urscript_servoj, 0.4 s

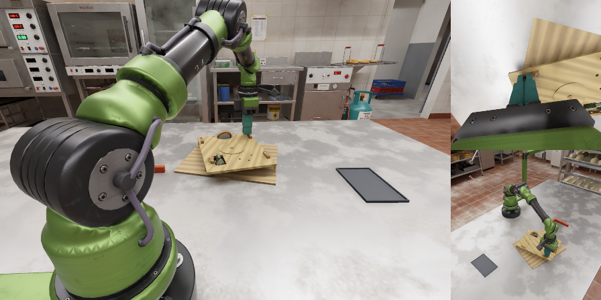R joints 30 58 16 54 -38 82 -137, 531 -220 58, 0 0 -100, -99 -12 0, 5. Camera -174 -122 314, 90 -2 -43, -3 -100 -1
servoj([0.5166, 1.0065, 0.2747, 0.9466, -0.6625, 1.4388, -2.3831])
rq_move(241)

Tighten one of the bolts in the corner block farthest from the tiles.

servoj([0.4586, 1.0156, 0.1592, 0.9104, -0.5646, 1.4536, -1.7884])
rq_move(237)
